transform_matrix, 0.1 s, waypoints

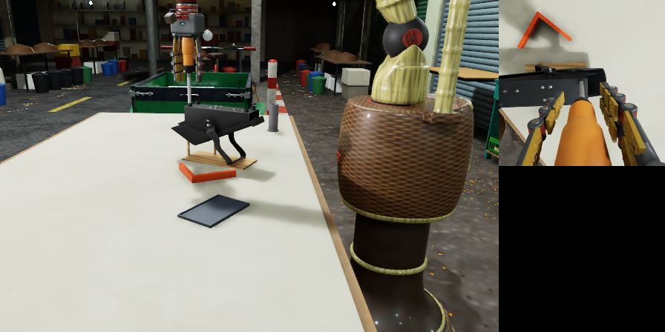R 682 15 266, 1 -1 -100, 92 -40 1, 58. Base. Camera 457 1288 400, 3 -95 -31, -100 -3 1
matrix: 0.398 0.917 0.006 0.682 0.917 -0.398 -0.012 0.015 -0.008 0.010 -1.000 0.266; gripper: 0.058
base: 0.000 0.000 0.000

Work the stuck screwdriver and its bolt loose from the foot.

matrix: 0.383 0.924 0.003 0.682 0.924 -0.382 -0.012 0.015 -0.010 0.007 -1.000 0.266
base: 0.000 -0.001 0.000
